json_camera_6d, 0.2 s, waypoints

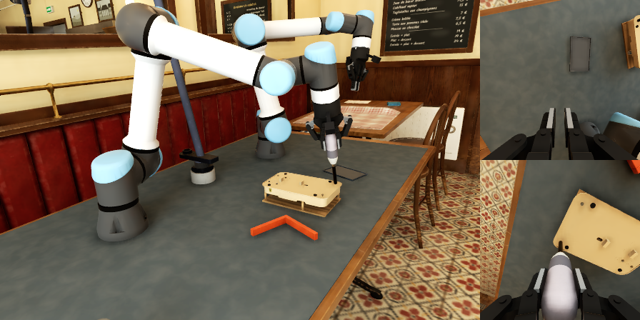R 277 -55 990, 25 80 55, -96 12 26, 33. L 495 -323 1395, -10 99 12, -80 -1 -59, 11. Camera 1257, -6 -95 -32
{"right": {"position": [0.277, -0.055, 0.990], "rotation": [-0.140, 0.592, -0.794, -0.957, 0.125, 0.262], "gripper": 0.033}, "left": {"position": [0.495, -0.323, 1.395], "rotation": [0.585, 0.154, -0.796, -0.805, -0.013, -0.594], "gripper": 0.011}}

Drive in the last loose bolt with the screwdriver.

{"right": {"position": [0.269, -0.044, 0.981], "rotation": [-0.120, 0.646, -0.754, -0.947, 0.153, 0.281], "gripper": 0.023}, "left": {"position": [0.495, -0.323, 1.395], "rotation": [0.585, 0.155, -0.796, -0.805, -0.011, -0.593], "gripper": 0.011}}
